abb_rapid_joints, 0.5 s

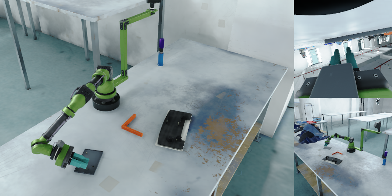R joints 61 77 -38 57 42 138 -7, 284 -451 43, 80 46 -37, -50 87 1, 20. Camera 996 -1009 1005, -47 68 -56, 81 58 3
MoveAbsJ [61.4,76.6,-38.1,57.1,41.7,138.0,-7.2], vmax, fine, tool0;
g_MoveTo 20.0;

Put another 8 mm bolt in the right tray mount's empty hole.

MoveAbsJ [61.6,78.0,-38.2,56.2,43.4,136.8,-6.9], vmax, fine, tool0;
